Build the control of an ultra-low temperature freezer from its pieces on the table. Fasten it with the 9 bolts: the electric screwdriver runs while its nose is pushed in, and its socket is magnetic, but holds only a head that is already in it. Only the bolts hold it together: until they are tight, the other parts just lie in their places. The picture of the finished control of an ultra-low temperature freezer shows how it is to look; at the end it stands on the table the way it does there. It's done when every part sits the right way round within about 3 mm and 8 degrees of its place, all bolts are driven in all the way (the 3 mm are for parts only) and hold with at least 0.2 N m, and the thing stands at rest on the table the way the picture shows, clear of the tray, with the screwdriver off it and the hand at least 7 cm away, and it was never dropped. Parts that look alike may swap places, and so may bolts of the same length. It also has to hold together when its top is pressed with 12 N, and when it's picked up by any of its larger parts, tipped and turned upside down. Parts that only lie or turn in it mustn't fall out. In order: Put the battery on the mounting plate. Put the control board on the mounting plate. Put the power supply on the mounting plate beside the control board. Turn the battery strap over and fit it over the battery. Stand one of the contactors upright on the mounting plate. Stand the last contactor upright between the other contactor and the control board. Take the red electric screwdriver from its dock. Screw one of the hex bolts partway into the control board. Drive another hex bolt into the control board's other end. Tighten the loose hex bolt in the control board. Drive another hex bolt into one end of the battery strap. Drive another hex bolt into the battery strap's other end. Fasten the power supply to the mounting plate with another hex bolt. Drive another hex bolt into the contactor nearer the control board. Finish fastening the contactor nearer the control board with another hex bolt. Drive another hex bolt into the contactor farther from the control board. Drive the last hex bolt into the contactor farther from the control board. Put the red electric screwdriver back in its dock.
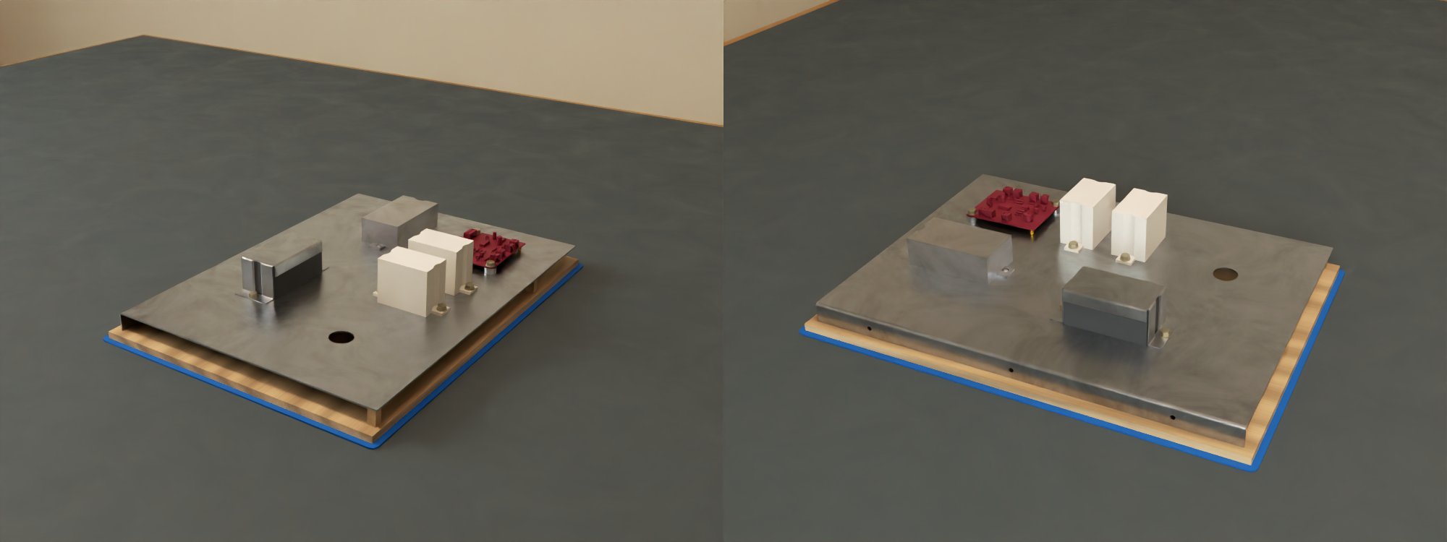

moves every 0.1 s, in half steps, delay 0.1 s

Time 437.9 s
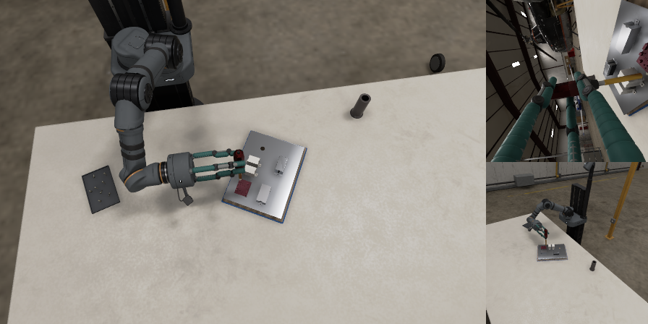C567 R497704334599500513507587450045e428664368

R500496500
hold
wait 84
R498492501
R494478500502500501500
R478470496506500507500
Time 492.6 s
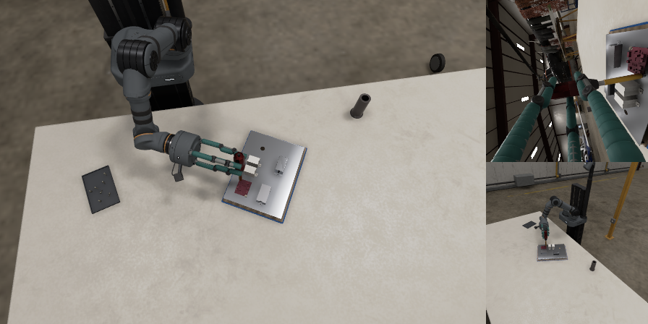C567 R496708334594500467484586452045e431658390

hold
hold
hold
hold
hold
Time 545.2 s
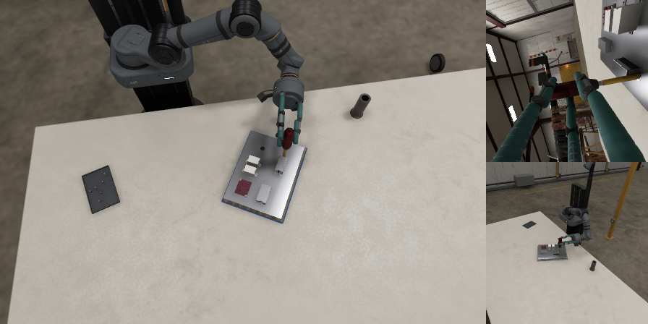C567 R532710356487499401451587505045e503665432

hold
hold
R500506500
hold
hold
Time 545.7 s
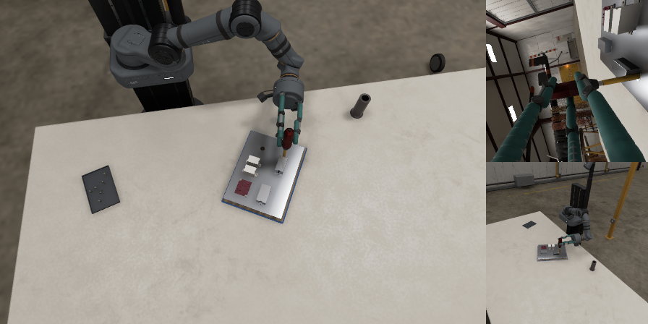C567 R532710356487499401451587505045e503665432

hold
hold
R500506500
hold
hold
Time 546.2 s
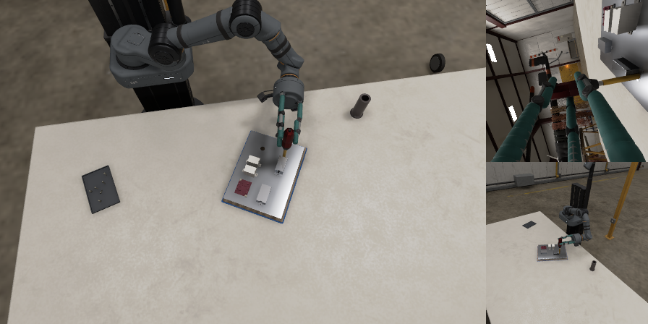C567 R532710356487499401451587505045e503666432

R500508500
hold
hold
hold
hold
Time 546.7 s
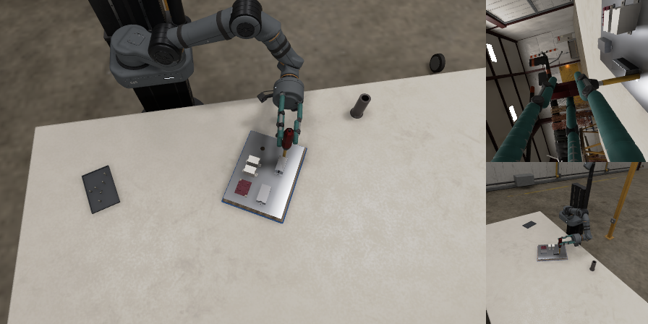C567 R532710356487498401451587505045e504666432

hold
hold
hold
hold
hold
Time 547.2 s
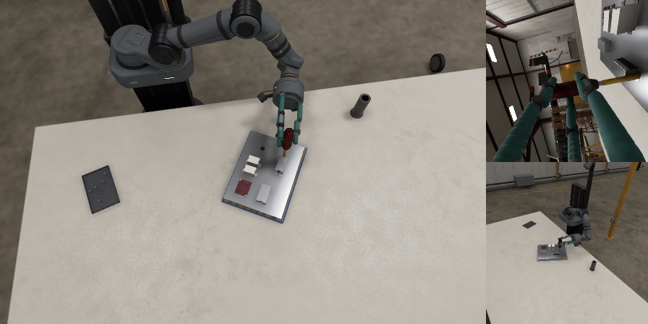C567 R532710356487498401451587505045e504666432

hold
hold
R500506500
R500508500
hold
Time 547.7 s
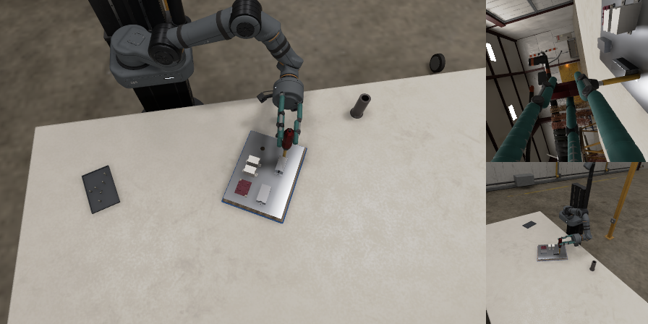C567 R532711356488499401451587505045e503666432

hold
hold
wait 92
R500506500
R500502500
R500498500
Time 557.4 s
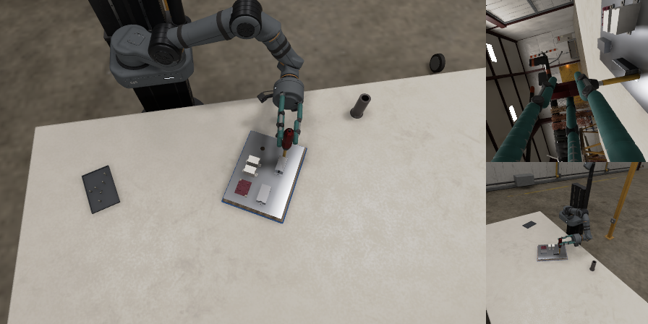C567 R532711356487498401451587505045e504666432

R500496500
R500494500
R500490500
R501484502
R499478504
